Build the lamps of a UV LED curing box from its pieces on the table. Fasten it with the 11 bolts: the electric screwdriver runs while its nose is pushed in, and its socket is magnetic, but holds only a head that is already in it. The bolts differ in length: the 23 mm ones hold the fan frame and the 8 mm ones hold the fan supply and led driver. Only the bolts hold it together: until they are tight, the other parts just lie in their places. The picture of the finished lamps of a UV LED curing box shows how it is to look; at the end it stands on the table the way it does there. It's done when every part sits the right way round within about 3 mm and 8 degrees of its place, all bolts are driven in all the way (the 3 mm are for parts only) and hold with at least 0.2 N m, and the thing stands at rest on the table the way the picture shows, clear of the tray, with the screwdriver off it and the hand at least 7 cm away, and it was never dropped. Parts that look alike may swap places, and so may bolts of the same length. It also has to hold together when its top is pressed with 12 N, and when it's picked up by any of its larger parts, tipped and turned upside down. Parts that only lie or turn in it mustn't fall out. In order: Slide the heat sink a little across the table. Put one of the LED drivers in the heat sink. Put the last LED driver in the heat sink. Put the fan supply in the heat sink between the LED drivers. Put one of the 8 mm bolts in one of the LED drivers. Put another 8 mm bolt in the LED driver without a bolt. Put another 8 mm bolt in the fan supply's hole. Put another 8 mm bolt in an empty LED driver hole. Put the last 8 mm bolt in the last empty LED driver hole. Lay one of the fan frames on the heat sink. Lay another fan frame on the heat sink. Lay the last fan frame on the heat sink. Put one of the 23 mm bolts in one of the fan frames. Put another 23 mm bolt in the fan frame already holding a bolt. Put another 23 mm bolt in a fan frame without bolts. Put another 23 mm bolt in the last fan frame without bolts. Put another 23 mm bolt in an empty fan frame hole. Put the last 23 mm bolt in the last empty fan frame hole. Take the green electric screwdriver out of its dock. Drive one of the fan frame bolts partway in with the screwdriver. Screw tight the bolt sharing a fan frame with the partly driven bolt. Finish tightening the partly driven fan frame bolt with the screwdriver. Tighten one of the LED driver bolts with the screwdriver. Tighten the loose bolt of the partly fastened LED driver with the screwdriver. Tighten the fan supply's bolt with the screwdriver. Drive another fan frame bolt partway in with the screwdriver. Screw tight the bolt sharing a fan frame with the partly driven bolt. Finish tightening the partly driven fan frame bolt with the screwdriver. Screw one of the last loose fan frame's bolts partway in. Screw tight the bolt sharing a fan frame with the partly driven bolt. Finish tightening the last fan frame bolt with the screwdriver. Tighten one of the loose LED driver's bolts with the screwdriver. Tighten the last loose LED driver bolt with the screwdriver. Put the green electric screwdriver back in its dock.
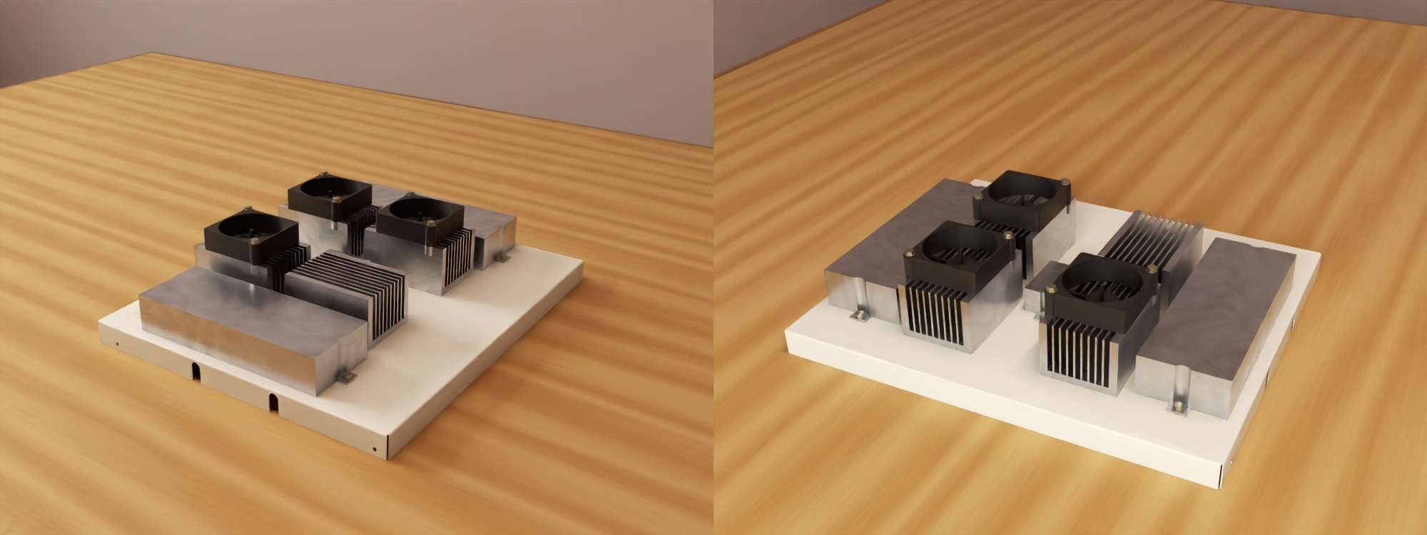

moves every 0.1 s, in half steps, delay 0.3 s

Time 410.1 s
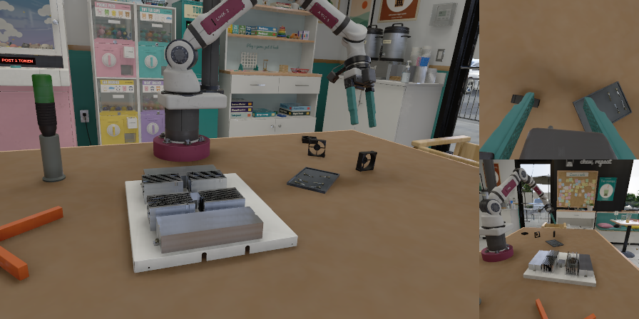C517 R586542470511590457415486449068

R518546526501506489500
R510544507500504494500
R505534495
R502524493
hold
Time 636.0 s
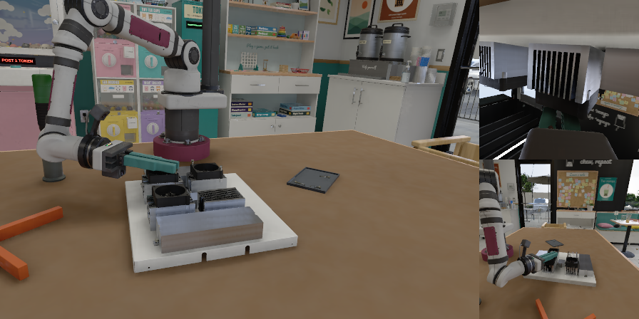C517 R473552400598508482518500598006

hold
hold
hold
hold
hold
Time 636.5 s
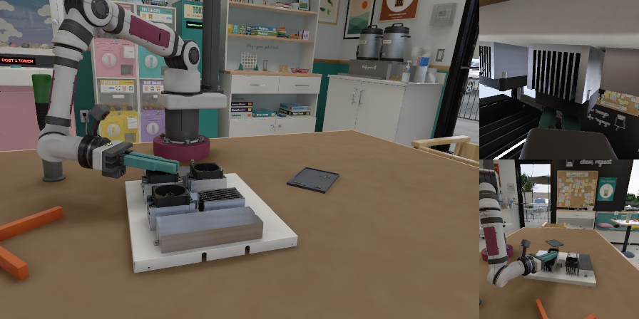C517 R473552400598508482518500598006

hold
hold
hold
hold
hold
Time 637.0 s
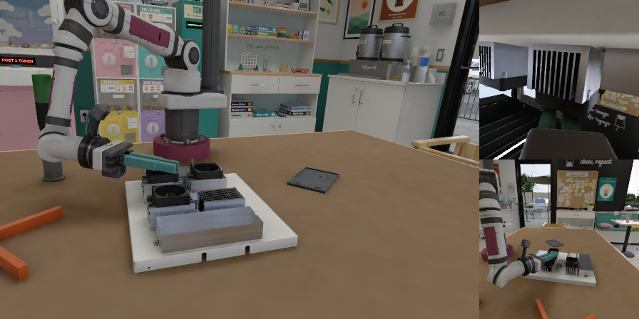C517 R473552400598508482518500598006

hold
hold
hold
hold
hold
hold
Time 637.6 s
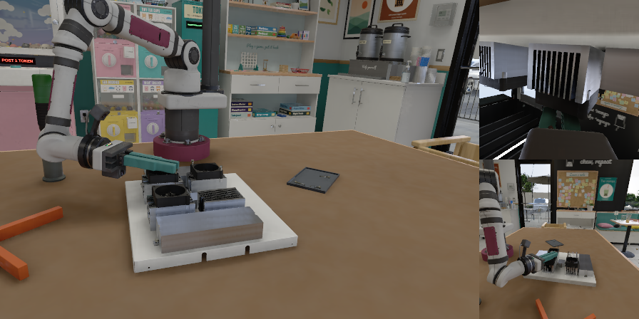C517 R473552400598508482518500598006

hold
hold
hold
hold
hold
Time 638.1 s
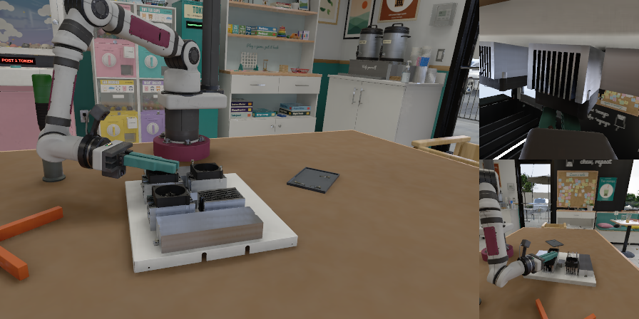C517 R473552400598508482518500598006

hold
hold
hold
hold
hold
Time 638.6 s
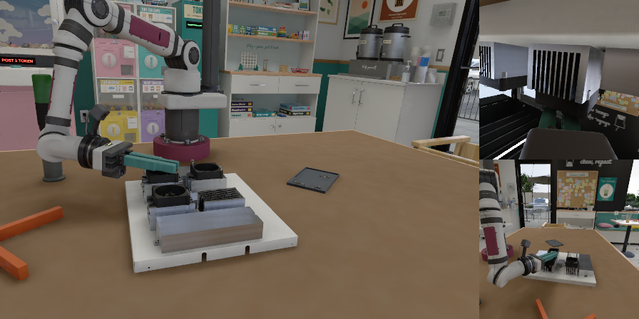C517 R473552400598508482518500598006

hold
hold
hold
hold
hold
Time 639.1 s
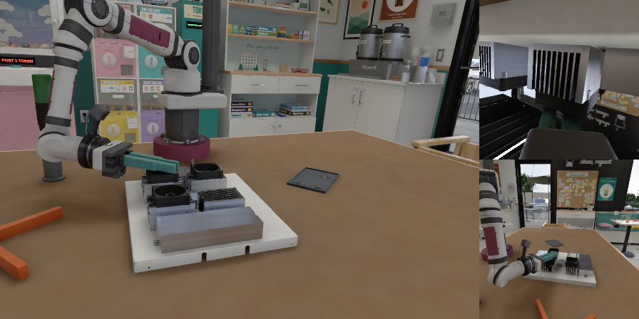C517 R473552400598508482518500598006

hold
hold
hold
hold
hold
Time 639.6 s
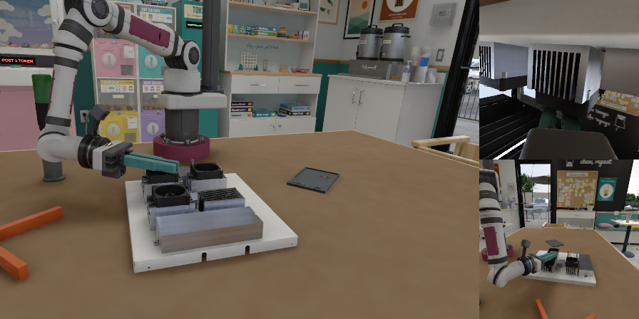C517 R473552400598508482518500598006

hold
hold
R500502500501500502514
R500502500501500502506
hold
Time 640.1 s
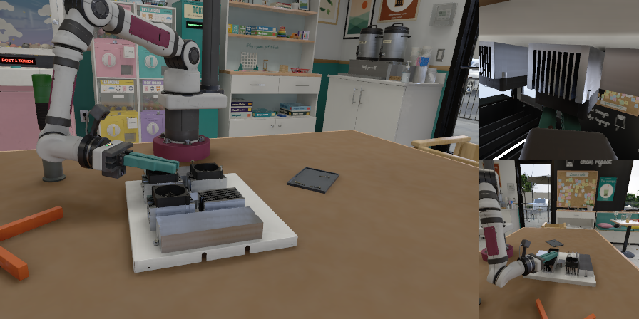C517 R473552400598508482518500598006

hold
R498498501
R494490502
R490480503502498501500
R505476503508494506500
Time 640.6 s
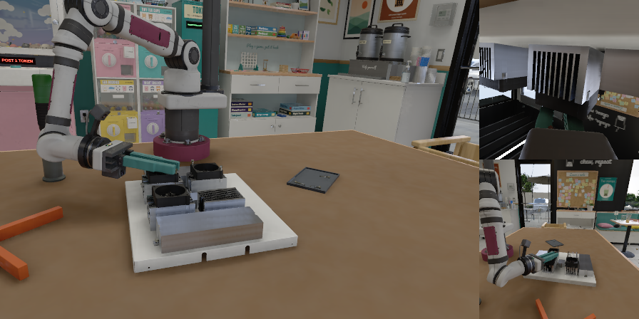C517 R473552400598509482518500598012

R526476503516490512500
R551478504524486520500
R568480505530484525500
R581482508532482530500
R587484513532482532500
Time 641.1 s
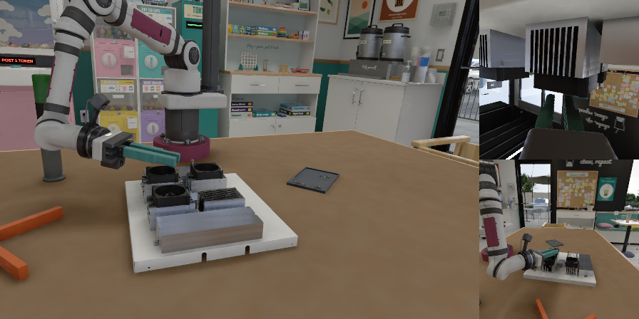C517 R476547401598516488513493599012

R587486519531484535500
R586488525529488537500
R585490530526490538500
R587490533522490540500
R587492535520492540500
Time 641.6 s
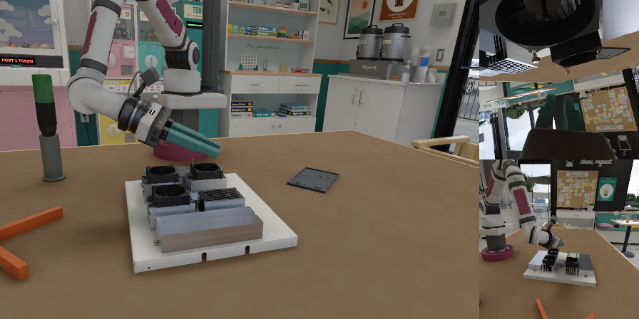C517 R497543404589544510505468595012

R585494536516494541500
R585496542512496540500
R585498549508498541500
R581502552505500540500
R580506554503500539500
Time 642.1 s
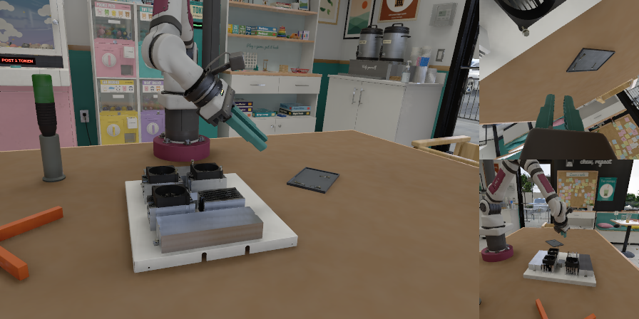C517 R518541411570567525512455589012

R581510556498500538500
R582514560496502537500
R577518565491504536500
R568522570488504532500
R562528572486504531500
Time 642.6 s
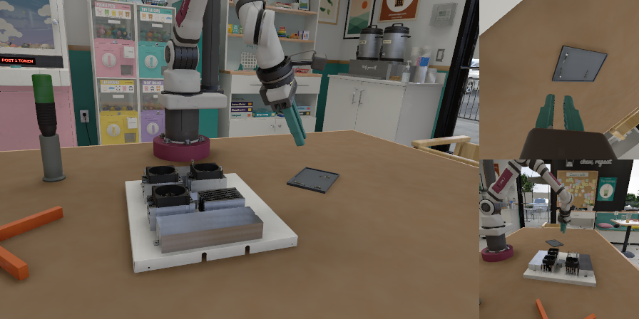C517 R539542424541587528527459587012

R558534571485506527500
R552546566484506523500
R544554558485504519500
R531560543487502512500
R520562527490502507500
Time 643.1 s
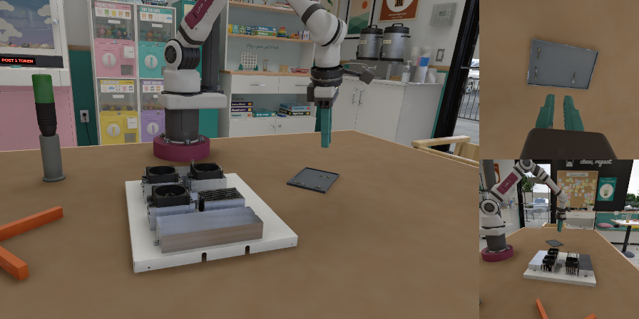C517 R557549442514597517540479589012

R510558514495502504500
R504548505
R502536501500500500500
R504526499
hold
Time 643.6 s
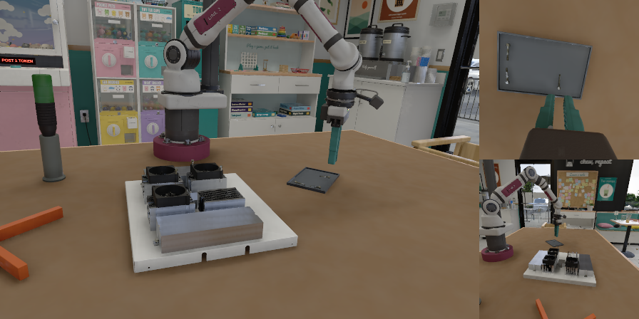C517 R565564452503600506544493589012

R500504500
hold
hold
hold
hold
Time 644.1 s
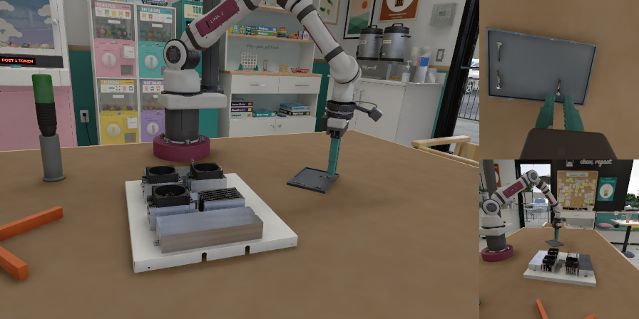C517 R565569452503600506545493589012

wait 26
R500502500498500501500
R500506500494498502500
R501508502494496502500
R501508502496496501500
R498506501
R498506501
R499508498
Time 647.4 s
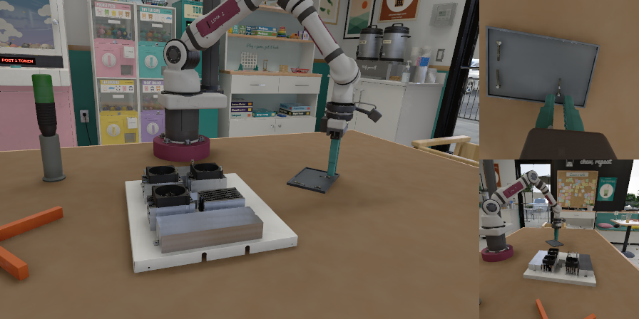C517 R565571452502600503543496590012

R500508500
R500506500
R500506500
hold
R502504499
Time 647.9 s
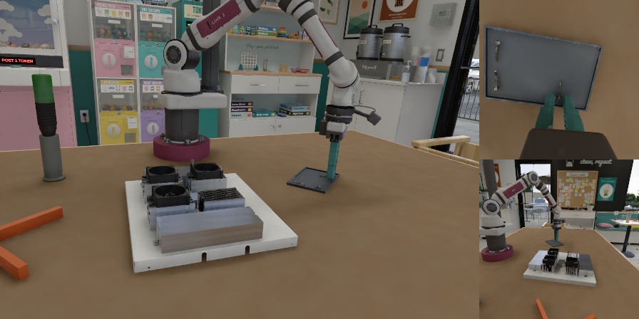C517 R565572452502600503542496590012

R502502499500500500488
R500502500
hold
hold
hold
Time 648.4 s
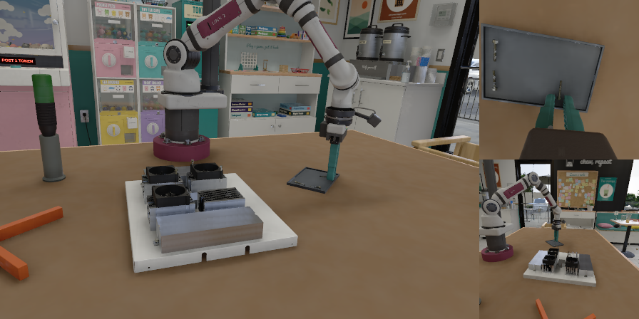C517 R565573452502600503542496590007

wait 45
R500494500
R498476499
R491458492504500499500
R481446478509498493500
R469442463513498488500
R454444449517496480500
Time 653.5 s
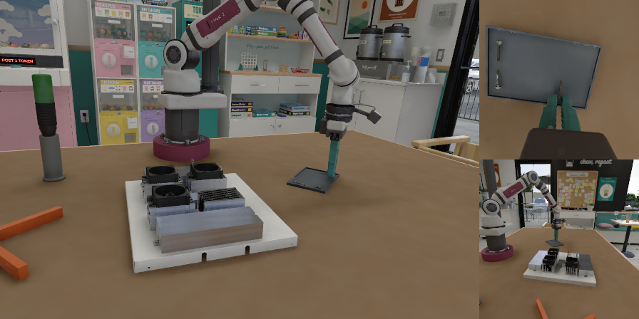C517 R565570452503600503542496590006

R447450438518494474500
R443454433516494470500
R443460433516494468500
R443466433513496465500
R441468432508496462500
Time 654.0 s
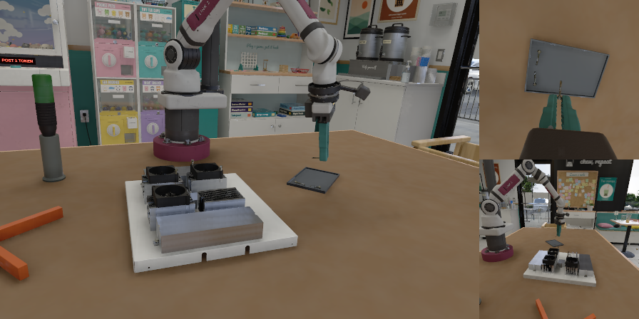C517 R555556440519597516537478590006

R439470432505496461500
R437470431501498458500
R435470431498500457500
R433472432494502458500
R435476431490502457500
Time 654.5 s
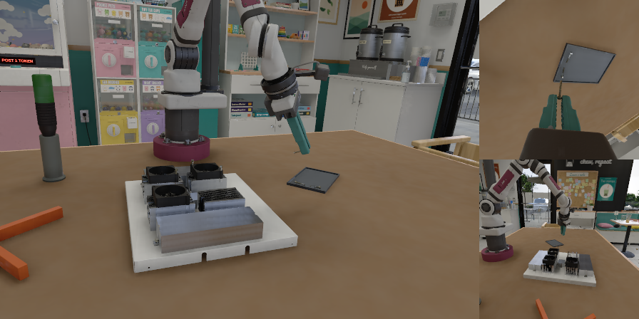C517 R539546422549583526523460589006

R433482432486504458500
R430484431482506459500
R426486432480508460500
R424490432476508461500
R421494435474510462500
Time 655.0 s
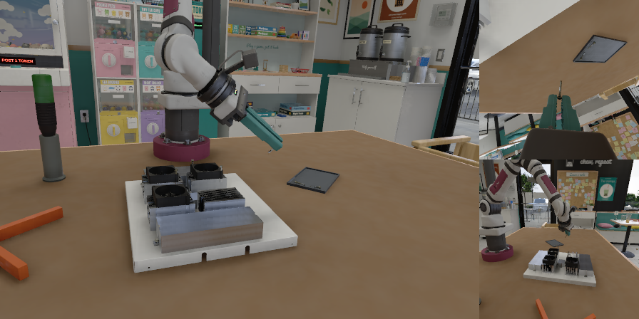C517 R521539405578560518509461592006

R420494438473514462500
R421496442471516465500
R424502445470516469500
R429510449471516473500
R438520457475514478500
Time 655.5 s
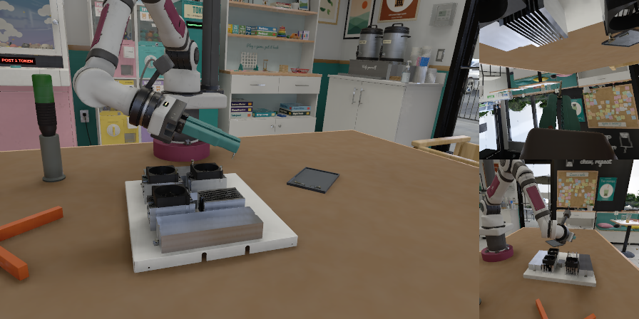C517 R500537388595532500507480598006

R451528466480512483500
R471536477487508489500
R486538487493506496500
R495532497
R498522501
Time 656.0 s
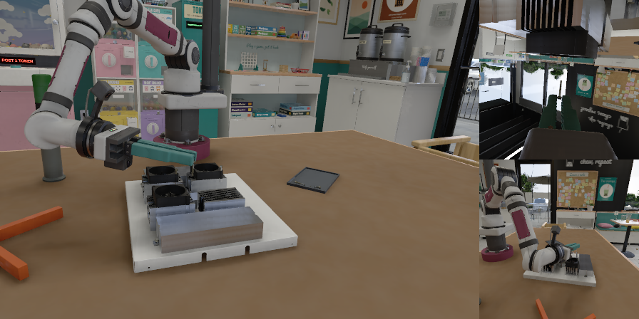C517 R483541377598510484516499599006

hold
hold
hold
hold
hold
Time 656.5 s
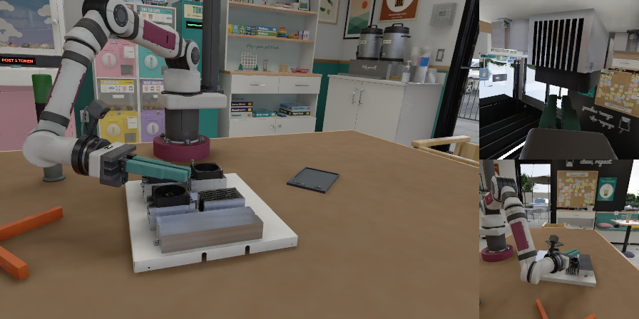C517 R482546376598509482518501598006

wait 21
R500502500
R500504500
R501504498
hold
R499502498
hold
R500502500
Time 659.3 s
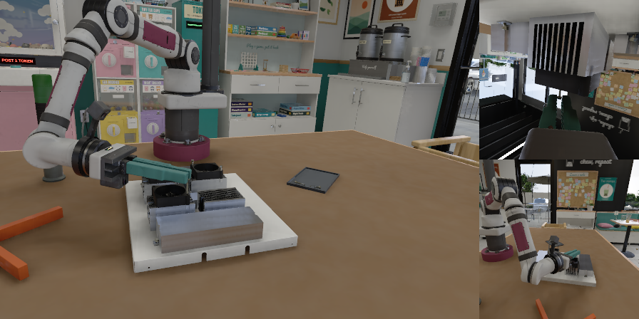C517 R482547376598509482518501598006

R502502499
R502504499
R500504500
R500504500
R500504500
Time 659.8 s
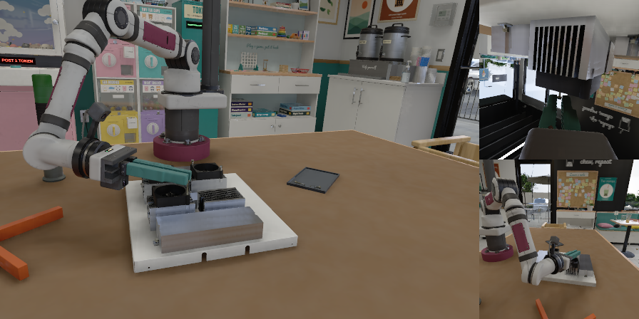C517 R482547376598509482518501598006

R500504500
R498504501
R498504501
R500504500
R500506500
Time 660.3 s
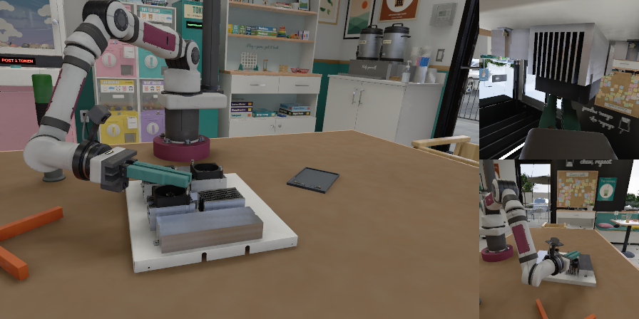C517 R482549376598509482518501598006

R500508500
R498508501
R500508500
R500508500
R500508500
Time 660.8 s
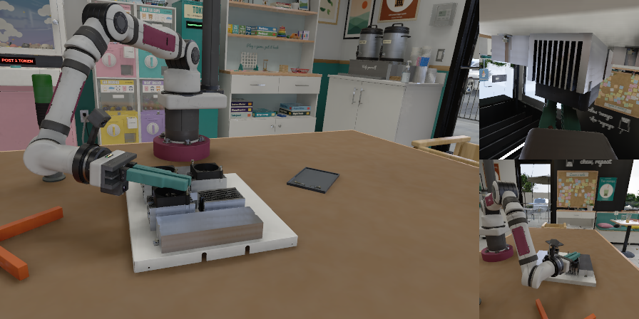C517 R482550376598509482518501598006

R500506500
R500506500
hold
R500500500500500500500
R500500500501500502500
